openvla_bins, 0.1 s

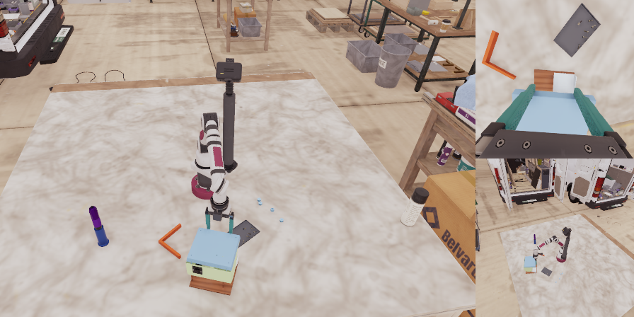R -72 284 1403, -3 77 63, 98 16 -15, 80. Camera 1292, 3 -78 -63

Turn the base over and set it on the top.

127 129 127 128 128 128 254
